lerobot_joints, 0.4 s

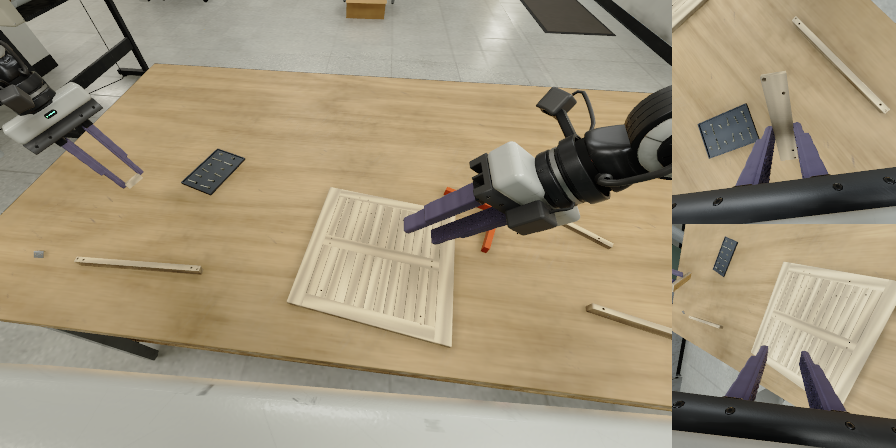R joints 98 66 -100 129 -81 52 -121, 386 -115 182, 15 55 -82, 6 -84 -55, 49. L joints 95 56 -109 50 -61 83 -136, 528 470 115, 0 -30 -95, -82 55 -17, 29. Torso joints 334. Base. Head 4 55. Camera 142 5 532, 57 4 -82, 7 -100 0
{"right_j1.pos": 97.9, "right_j2.pos": 65.6, "right_j3.pos": -99.6, "right_j4.pos": 129.1, "right_j5.pos": -80.7, "right_j6.pos": 52.3, "right_j7.pos": -120.8, "right_grip.pos": 38, "left_j1.pos": 94.8, "left_j2.pos": 56.0, "left_j3.pos": -109.0, "left_j4.pos": 49.7, "left_j5.pos": -60.7, "left_j6.pos": 83.2, "left_j7.pos": -135.6, "left_grip.pos": 23, "t1.pos": 334.2, "forward.pos": 0.0, "left.pos": 0.0, "turn_left.pos": 0.0, "pan.pos": 4.0, "tilt.pos": 54.9}

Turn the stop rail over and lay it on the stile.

{"right_j1.pos": 93.2, "right_j2.pos": 66.2, "right_j3.pos": -95.8, "right_j4.pos": 131.1, "right_j5.pos": -78.7, "right_j6.pos": 38.2, "right_j7.pos": -127.4, "right_grip.pos": 38, "left_j1.pos": 88.8, "left_j2.pos": 51.6, "left_j3.pos": -104.8, "left_j4.pos": 46.1, "left_j5.pos": -46.4, "left_j6.pos": 95.4, "left_j7.pos": -119.6, "left_grip.pos": 0, "t1.pos": 342.2, "forward.pos": 0.2, "left.pos": 0.2, "turn_left.pos": 0.0, "pan.pos": 3.8, "tilt.pos": 54.9}
